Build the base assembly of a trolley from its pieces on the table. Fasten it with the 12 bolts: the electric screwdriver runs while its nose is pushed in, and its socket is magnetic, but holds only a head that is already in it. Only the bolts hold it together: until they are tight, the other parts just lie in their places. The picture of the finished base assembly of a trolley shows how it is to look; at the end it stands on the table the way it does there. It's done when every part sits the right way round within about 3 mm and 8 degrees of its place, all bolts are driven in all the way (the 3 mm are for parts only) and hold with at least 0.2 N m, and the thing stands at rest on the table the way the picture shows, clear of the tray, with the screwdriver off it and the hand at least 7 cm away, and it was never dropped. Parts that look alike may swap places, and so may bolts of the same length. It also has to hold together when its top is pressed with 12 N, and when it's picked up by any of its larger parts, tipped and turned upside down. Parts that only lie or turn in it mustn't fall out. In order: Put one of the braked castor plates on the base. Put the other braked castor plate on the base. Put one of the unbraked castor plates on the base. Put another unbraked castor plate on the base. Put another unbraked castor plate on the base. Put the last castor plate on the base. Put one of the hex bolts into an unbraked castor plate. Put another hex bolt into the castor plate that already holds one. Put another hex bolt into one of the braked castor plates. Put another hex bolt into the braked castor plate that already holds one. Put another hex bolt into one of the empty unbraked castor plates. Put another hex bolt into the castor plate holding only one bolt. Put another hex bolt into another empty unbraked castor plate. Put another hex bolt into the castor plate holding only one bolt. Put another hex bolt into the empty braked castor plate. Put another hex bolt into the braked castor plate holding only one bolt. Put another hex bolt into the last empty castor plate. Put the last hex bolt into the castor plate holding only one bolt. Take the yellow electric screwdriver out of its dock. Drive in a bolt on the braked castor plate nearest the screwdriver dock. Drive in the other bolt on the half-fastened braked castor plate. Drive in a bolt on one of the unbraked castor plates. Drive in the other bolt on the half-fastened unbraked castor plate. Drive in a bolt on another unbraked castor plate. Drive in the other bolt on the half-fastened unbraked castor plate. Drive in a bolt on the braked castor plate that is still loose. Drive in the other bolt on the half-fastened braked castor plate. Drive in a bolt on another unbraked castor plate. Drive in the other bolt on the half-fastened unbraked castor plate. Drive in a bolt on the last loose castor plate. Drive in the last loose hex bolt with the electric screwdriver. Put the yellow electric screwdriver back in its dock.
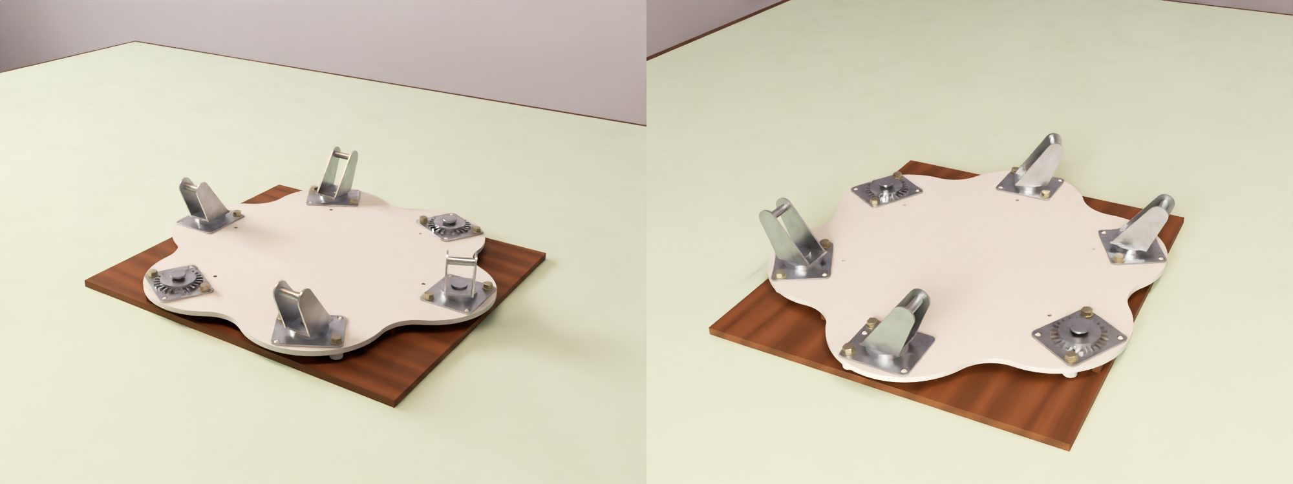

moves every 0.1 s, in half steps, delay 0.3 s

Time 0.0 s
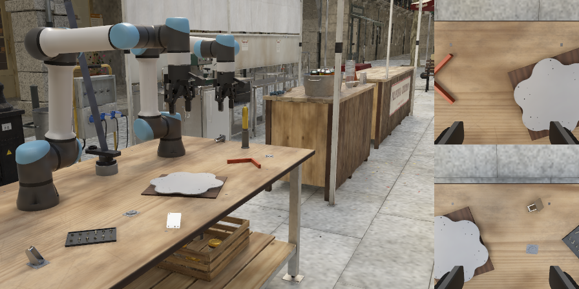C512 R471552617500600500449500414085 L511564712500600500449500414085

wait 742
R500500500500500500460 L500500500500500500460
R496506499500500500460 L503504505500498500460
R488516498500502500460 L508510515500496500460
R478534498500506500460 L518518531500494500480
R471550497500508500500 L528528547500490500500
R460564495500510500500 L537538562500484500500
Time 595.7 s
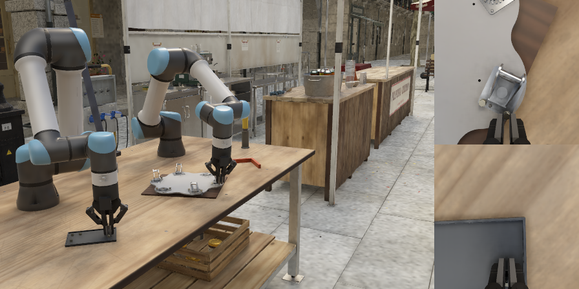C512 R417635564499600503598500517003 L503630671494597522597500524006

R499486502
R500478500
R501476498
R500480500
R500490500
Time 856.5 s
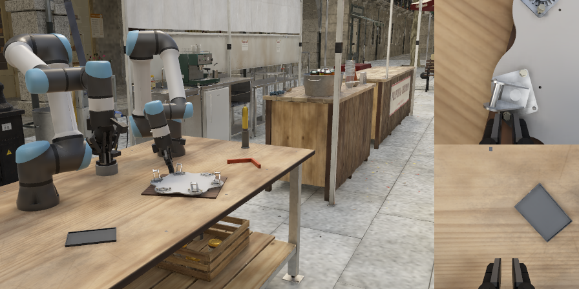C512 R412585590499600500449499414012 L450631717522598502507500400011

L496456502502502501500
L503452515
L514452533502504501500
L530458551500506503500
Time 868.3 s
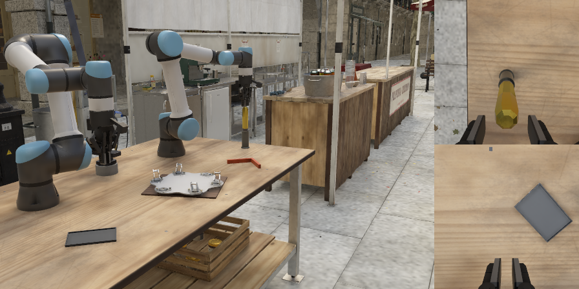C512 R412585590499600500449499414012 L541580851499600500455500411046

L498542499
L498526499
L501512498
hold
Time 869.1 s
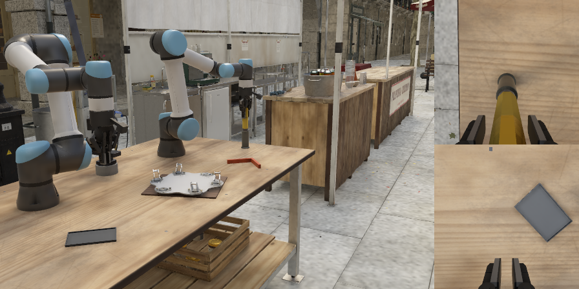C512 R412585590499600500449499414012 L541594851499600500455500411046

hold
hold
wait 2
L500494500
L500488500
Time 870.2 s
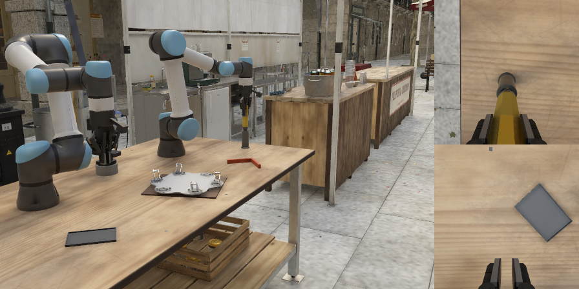C512 R412585590499600500449499414012 L541590851499600500455500410029

L504420498
L503436497
L501458498
L501478498
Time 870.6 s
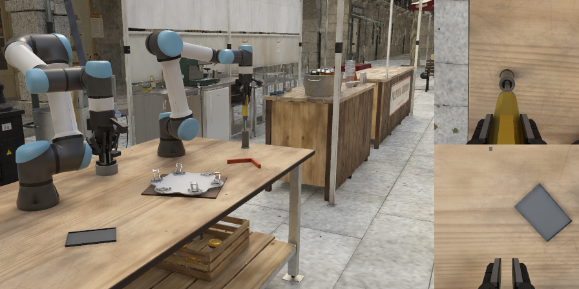C512 R412585590499600500449499414012 L541576851500600500455500410029

hold
hold
hold
hold
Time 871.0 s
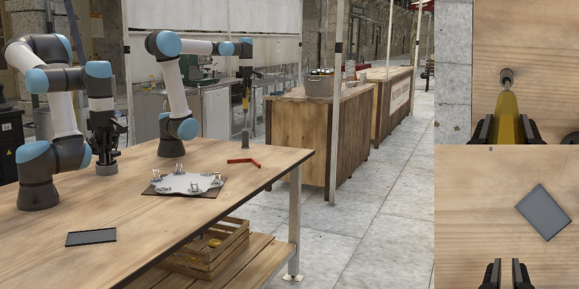C512 R412585590499600500449499414012 L541566850499600500455500410029

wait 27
L498498499
L496498492
L493500481
L485502459
L479506438
L476506420
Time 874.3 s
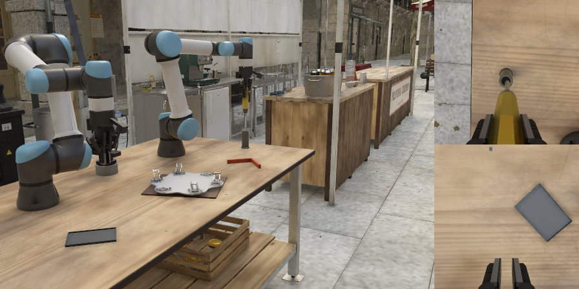C512 R412585590499600500449499414012 L541566850499600500455500410029

L473506407
L473502404
L473500404
L473502407
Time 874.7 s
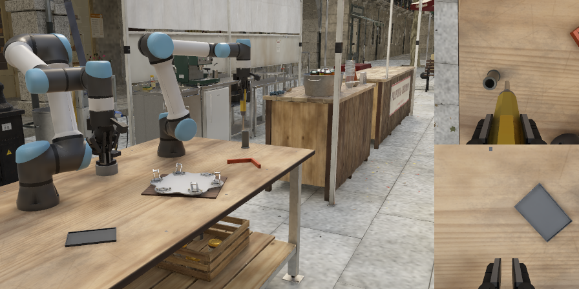C512 R412585590499600500449499414012 L537568837499600501456500410029

L472502406
L470504405
L472504406
L473506407498500499500
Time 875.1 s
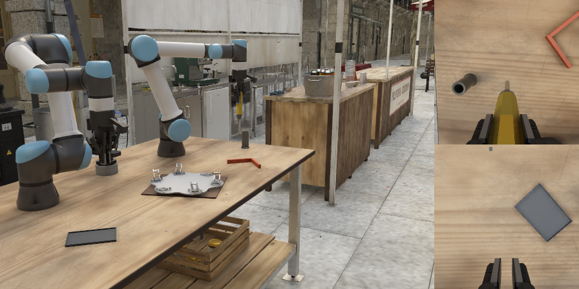C512 R412585590499600500449499414012 L530569816499600501456501410029

L476502407
L476500407
L473502407
L470506402
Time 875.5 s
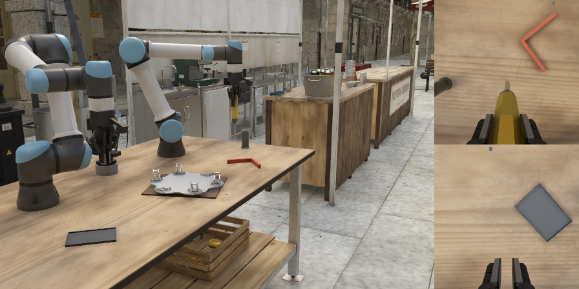C512 R412585590499600500449499414012 L523570796500600501456501410029

L468508401
L470506402
L471500403
L473500402
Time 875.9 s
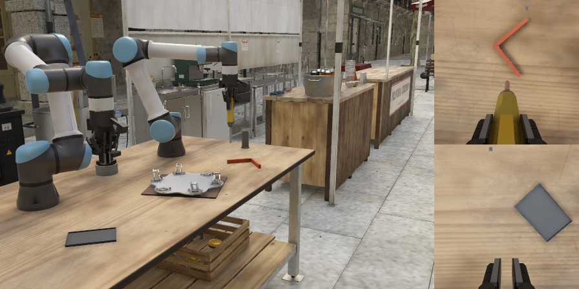C512 R412585590499600500449499414012 L517572775500600501456501410029

L474502403
L474502403
L474502403
L474502403499500502500
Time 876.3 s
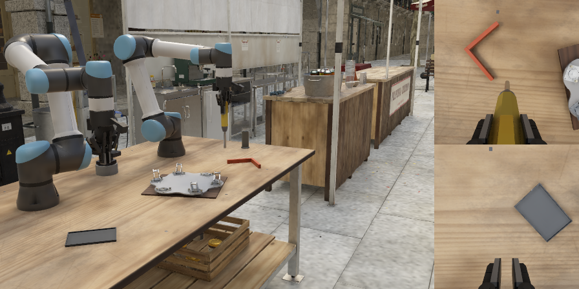C512 R412585590499600500449499414012 L510573754500600501456501410029

L474504403
L474506403
L476508407
L479512422
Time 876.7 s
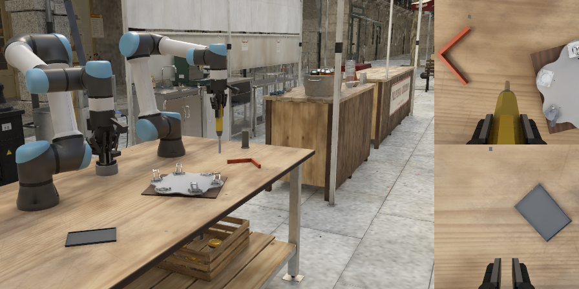C512 R412585590499600499449499414012 L503574732500600502456502410029

L483516442
L491516467498500499500
L497512485
L501506493
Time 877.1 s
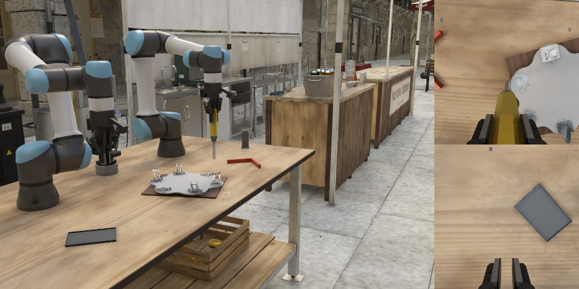C512 R412585590499600499449499414012 L497576713500600502456502410029

hold
hold
hold
hold
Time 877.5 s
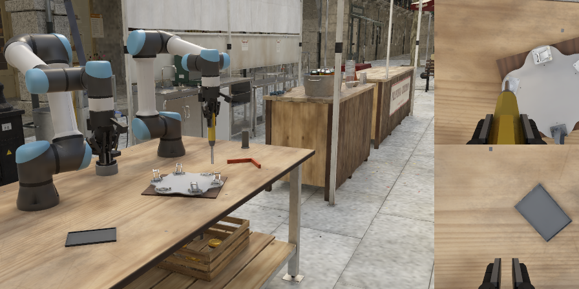C512 R412585590499600500449499414012 L496579708501600501456501410029

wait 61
L500500500
L499508502
L499520502
L499530502
L500534500
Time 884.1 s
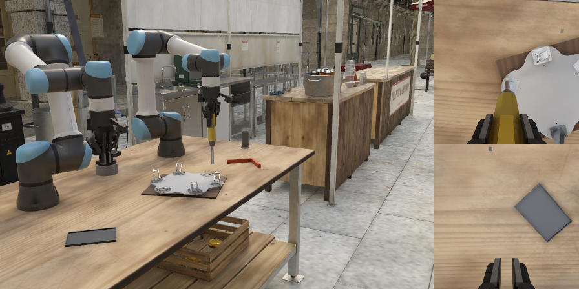C512 R412585590499600500449499414012 L496579708501600501456501410029

L500528500
L502520501
L499516502
L500512500
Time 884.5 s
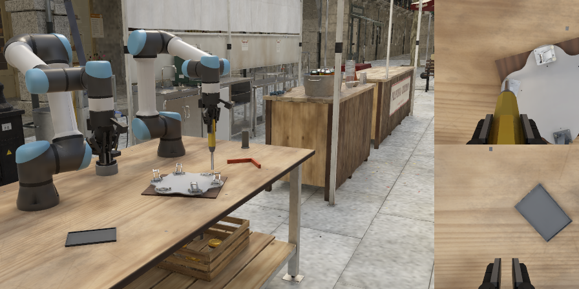C512 R412585590499600500449499414012 L496586708500600501456501410029

L500510500
L500512500
L500512500
L500512500
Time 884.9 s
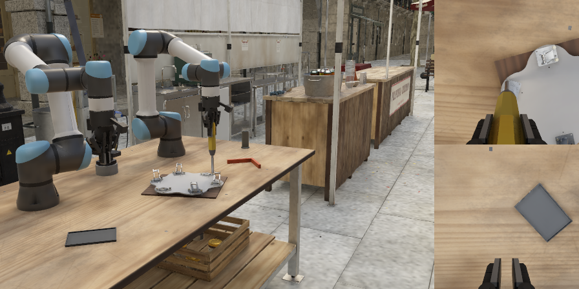C512 R412585590499600500449499414012 L496589708501600501456501410029

L500510500
hold
hold
hold
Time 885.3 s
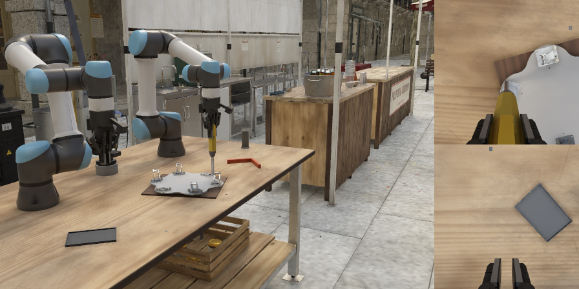C512 R412585590499600500449499414012 L496590708500600501456501410029

L499508502
hold
L500508503
L502508501
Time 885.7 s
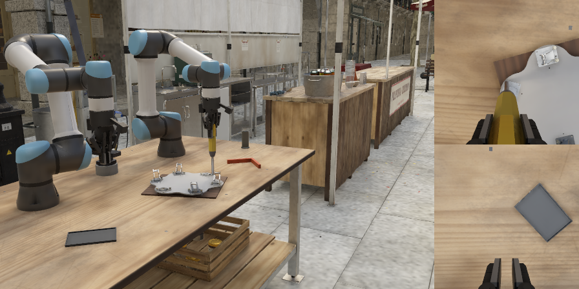C512 R412585590499600500449499414012 L496590708500600501456501410029

L502508501
hold
hold
L500508500
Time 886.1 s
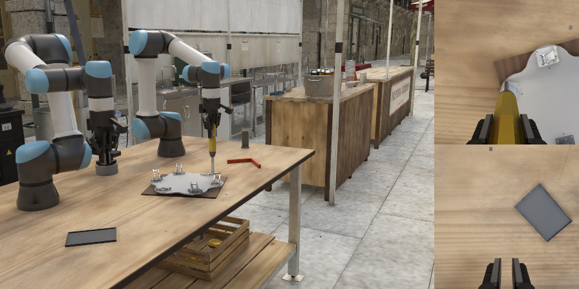C512 R412585590499600500449499414012 L496591708500600501456501410029

L500510500
hold
hold
L500508503
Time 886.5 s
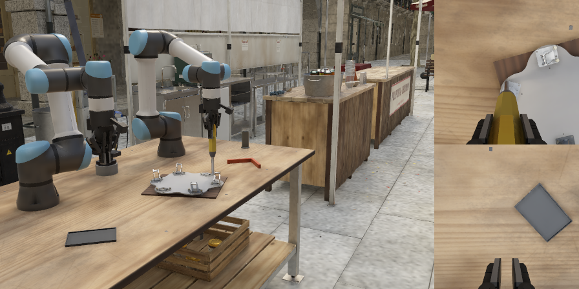C512 R412585590499600500449499414012 L496591708500600501456501410029

hold
L499510502
hold
hold
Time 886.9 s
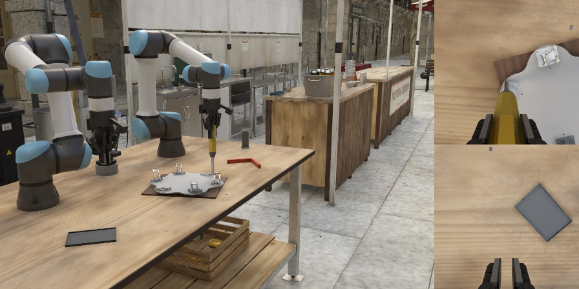C512 R412585590499600500449499414012 L496591708500600501456501410029

hold
hold
hold
hold
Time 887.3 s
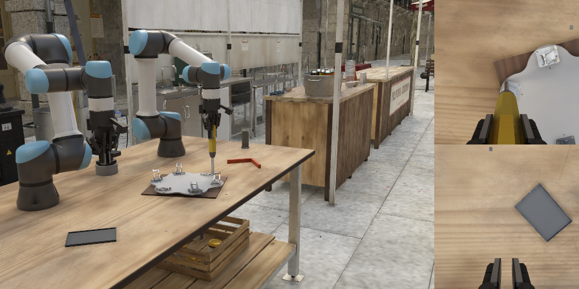C512 R412585590499600500449499414012 L496591708500600501456501410029

hold
hold
hold
L500508500
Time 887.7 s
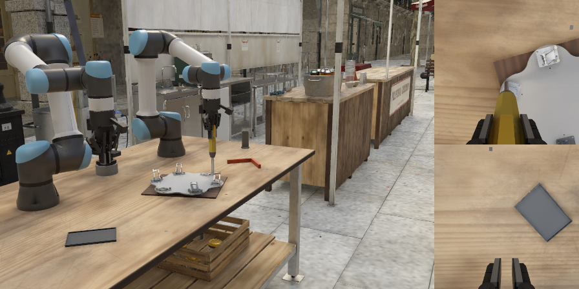C512 R412585590499600500449499414012 L496591708500600501456501410029

hold
hold
hold
hold
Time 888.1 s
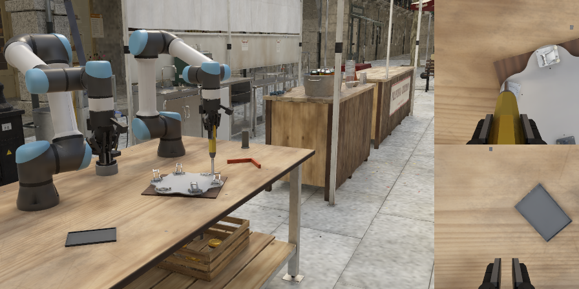C512 R412585590499600500449499414012 L496591708500600501456501410029

hold
hold
hold
hold
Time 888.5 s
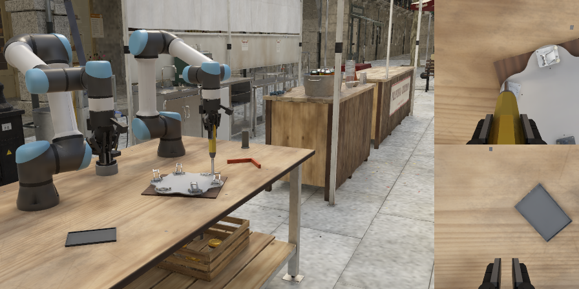C512 R412585590499600500449499414012 L496591708500600501456501410029

hold
hold
hold
hold
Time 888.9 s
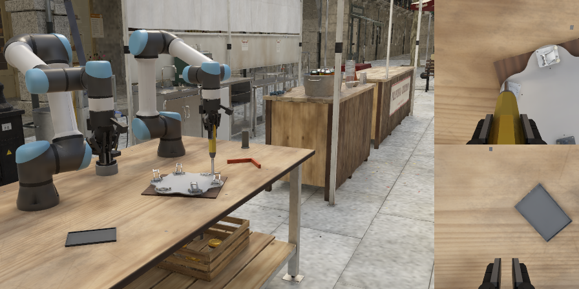C512 R412585590499600500449499414012 L496591708500600501456501410029

hold
hold
hold
hold
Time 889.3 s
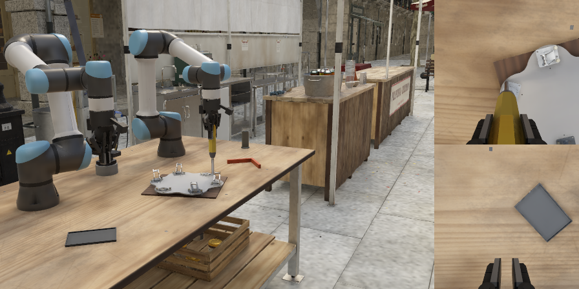C512 R412585590499600500449499414012 L496591708500600501456501410029

hold
hold
hold
hold
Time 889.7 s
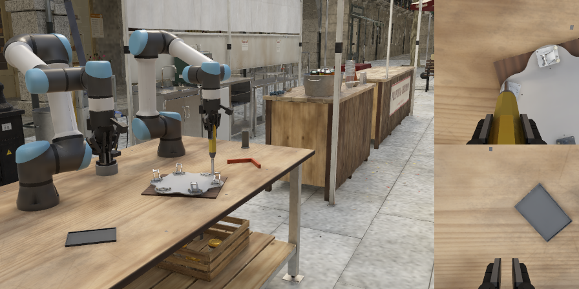C512 R412585590499600500449499414012 L496591708500600501456501410029

hold
hold
hold
hold
hold
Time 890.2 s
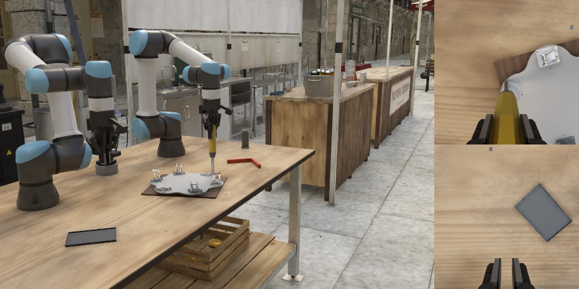C512 R412585590499600500449499414012 L496591708500600501456501410029

hold
hold
hold
hold
hold
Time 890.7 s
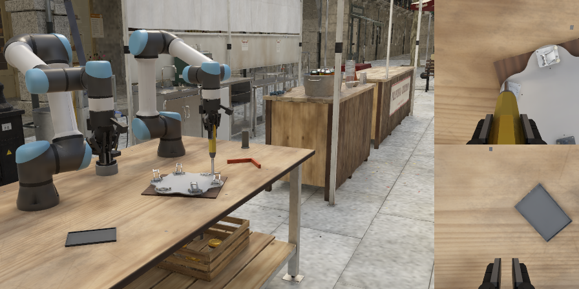C512 R412585590499600500449499414012 L496591708500600501456501410029

hold
hold
hold
hold
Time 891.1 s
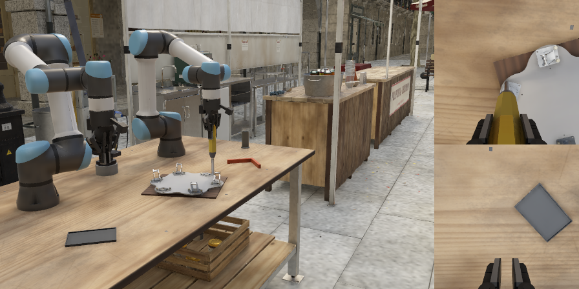C512 R412585590499600500449499414012 L496591708500600501456501410029

hold
hold
hold
hold
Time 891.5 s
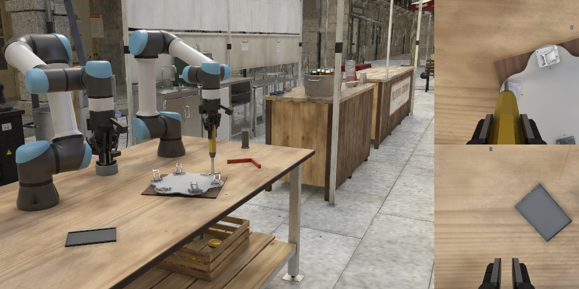C512 R412585590499600500449499414012 L496591708500600501456501410029

hold
hold
hold
hold
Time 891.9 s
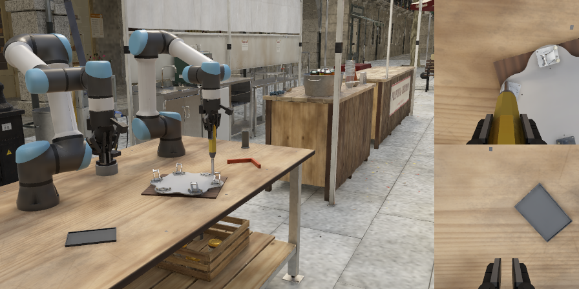C512 R412585590499600500449499414012 L496591708500600501456501410029

hold
hold
hold
hold
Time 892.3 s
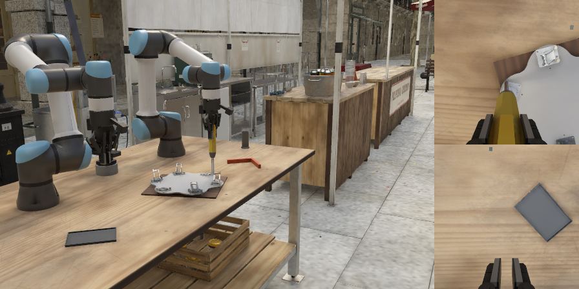C512 R412585590499600500449499414012 L496591708500600501456501410029

hold
L499506502
L499502502
L500492500
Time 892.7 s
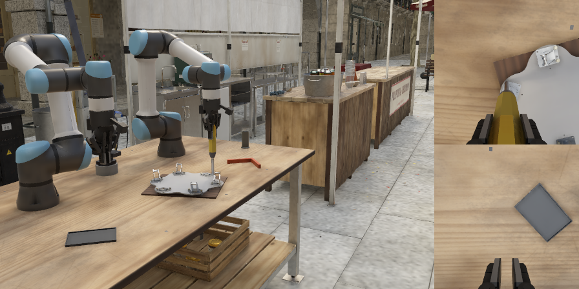C512 R412585590499600500449499414012 L496591708500600501456501410029

L500478500
L496462502
L490444502
L476446504
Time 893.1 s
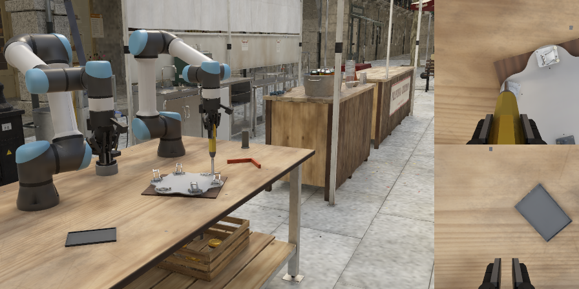C512 R412585590499600500449499414012 L496590708500600501456501410029

L459456505
L452476507
L454494506
L467504502
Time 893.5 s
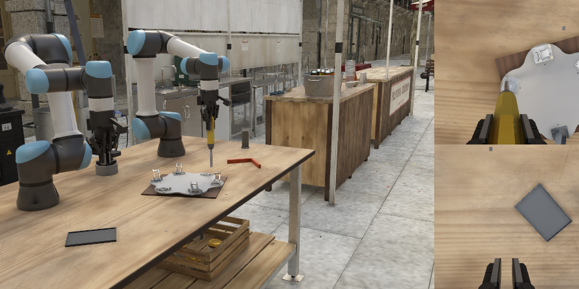C512 R412585590499600500449499414012 L493581709501600501456501410029

L483504499
L493502499
hold
hold
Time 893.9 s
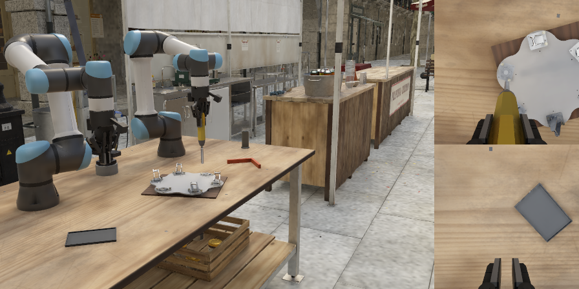C512 R412585590499600500449499414012 L484579710501600501456502410029

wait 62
L500500500
L501508498
L501516498
L501528498
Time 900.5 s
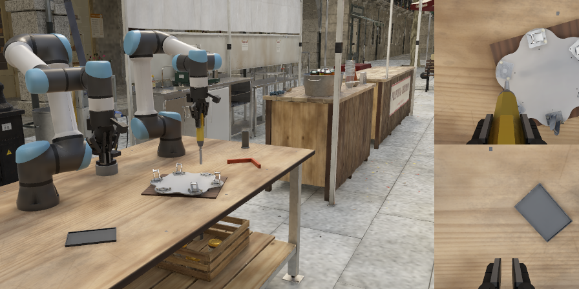C512 R412585590499600500449499414012 L483579710501600501456501410029

L500534497
L498530499
L500520497
L498514499
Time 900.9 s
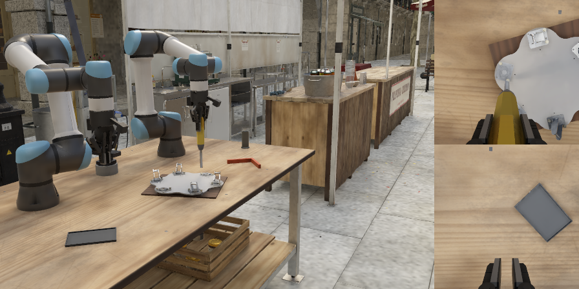C512 R412585590499600500449499414012 L484584709500600501456501410029

L500512500
L500510500
L500512500
L498508499
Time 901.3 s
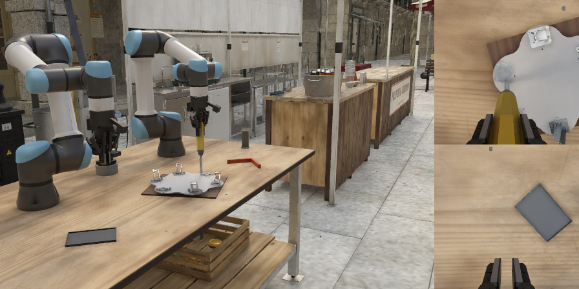C512 R412585590499600500449499414012 L483589709501600501456501410029

L500510500
hold
L500508500
L500508500
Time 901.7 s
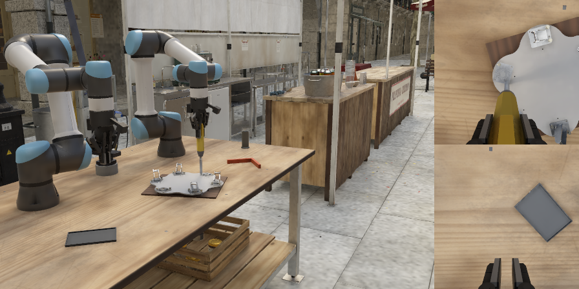C512 R412585590499600500449499414012 L483590709501600501456502410029

L500510500
hold
L498510499
hold
